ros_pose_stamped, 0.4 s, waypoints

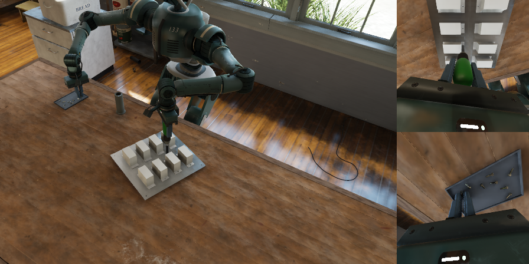R 440 -322 15, 0 -1 -100, 98 -21 0, 7. L 453 340 188, 0 0 -100, -42 -91 0, 35. Base. Camera 1137 1023 1091, -58 -44 -68, -65 76 5
right_pose: {position: {x: 0.4398, y: -0.3216, z: 0.0151}, orientation: {x: 0.777, y: 0.630, z: -0.003, w: 0.002}}
right_gripper: {position: 0.0074}
left_pose: {position: {x: 0.4533, y: 0.3405, z: 0.1881}, orientation: {x: -0.977, y: 0.213, z: 0.000, w: 0.000}}
left_gripper: {position: 0.0346}
base: {forward: 0.0000, left: 0.0000, turn_left: 0.000}

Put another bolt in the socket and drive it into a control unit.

right_pose: {position: {x: 0.4397, y: -0.3211, z: 0.0147}, orientation: {x: 0.777, y: 0.630, z: -0.003, w: 0.002}}
right_gripper: {position: 0.0087}
left_pose: {position: {x: 0.4524, y: 0.3404, z: 0.1863}, orientation: {x: -0.977, y: 0.213, z: 0.000, w: 0.001}}
left_gripper: {position: 0.0003}
base: {forward: 0.0000, left: 0.0001, turn_left: 0.000}
